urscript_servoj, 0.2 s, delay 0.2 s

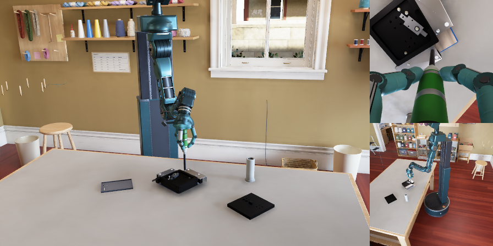R joints -11 10 119 -28 -97 -145, 455 21 937, 2 0 -100, -82 57 -1, 25, tips 0 -21 151, 18 10 151, -17 10 151. Torso joints 726. Base. Camera 1959 -369 1548, -92 24 -30, 26 96 -3
servoj([-0.1922, 0.1731, 2.0730, -0.4852, -1.6862, -2.5347])
rq_move(213)
set_thumb([0.000, -0.021, 0.151])
set_index([0.018, 0.010, 0.151])
set_middle([-0.017, 0.010, 0.151])
set_torso([0.726])
set_base([0.000, 0.000, 0.0000])

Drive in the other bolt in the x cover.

servoj([-0.1933, 0.1647, 2.0631, -0.4844, -1.6729, -2.5265])
rq_move(238)
set_thumb([0.000, 0.004, 0.137])
set_index([-0.003, -0.012, 0.135])
set_middle([0.004, -0.012, 0.134])
set_base([0.000, 0.000, 0.0004])
